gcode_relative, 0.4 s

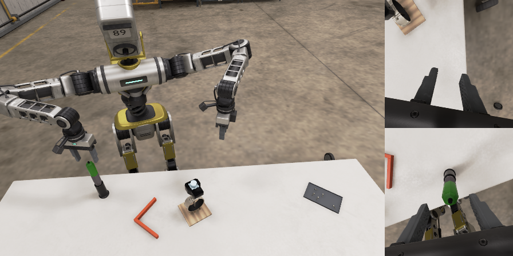R 320 -254 258, 1 0 -100, -42 -91 0, 66. L 420 298 311, 0 0 -100, -83 56 0, 36. Base. Camera 1045 -23 944, -72 22 -65, 31 95 -3

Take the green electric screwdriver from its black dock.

T1 G91 G1 X-1.3 Y-0.8 Z-16.2 A0.0 B0.0 C6.9 S43.7
